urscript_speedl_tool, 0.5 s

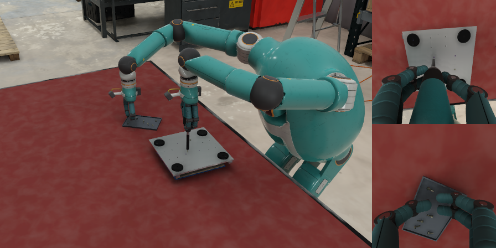R -210 886 1511, 2 100 -2, -28 2 96, 7, tips 0 -13 129, 12 12 130, -12 12 130. L 23 741 1235, 0 100 1, -31 0 95, 22, tips 0 20 145, 12 -19 146, -12 -20 146. Base. Camera 913, 1 52 86, 100 -2 0

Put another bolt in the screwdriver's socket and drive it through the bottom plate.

speedl(in_tool([0.002, 0.004, 0.012, -0.03, 0.01, 0.01]), a=5) # right
rq_move(240) # right
set_thumb([0.000, 0.000, 0.000]) # right
set_index([0.000, 0.000, 0.000]) # right
set_middle([0.000, 0.000, 0.000]) # right
speedl(in_tool([0.000, 0.000, 0.000, 0.00, 0.00, 0.00]), a=5) # left
rq_move(240) # left
set_thumb([0.000, 0.000, 0.000]) # left
set_index([0.000, 0.000, 0.000]) # left
set_middle([0.000, 0.000, 0.000]) # left
set_base([0.000, 0.000, 0.000])
